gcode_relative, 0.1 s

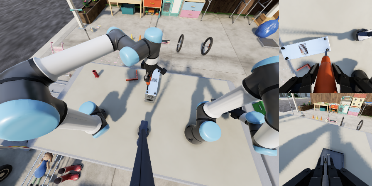R 339 -667 80, 78 32 -54, 40 -91 5, 6. L 307 18 345, 0 -2 -100, -97 26 -1, 42. Camera -95 12 846, 48 9 -87, 18 -98 0

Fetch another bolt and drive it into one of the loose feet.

T1 G91 G1 X10.8 Y17.9 Z10.3 A-2.1 B1.6 C1.0 S0.3
T2 G91 G1 X1.6 Y14.3 Z-0.4 A0.0 B0.0 C0.0 S32.6
